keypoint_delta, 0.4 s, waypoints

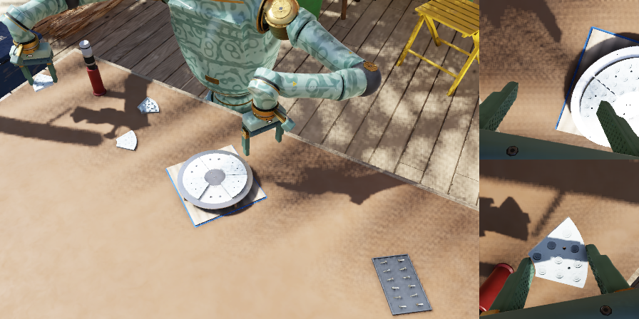R -641 848 1104, 0 100 -1, -98 0 -18, 64. L 64 855 819, 0 100 0, -87 0 -50, 96. Base. Camera 976, 0 75 66, 100 0 0

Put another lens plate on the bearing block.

R501497500493500499505500501 L500500500 B500500500
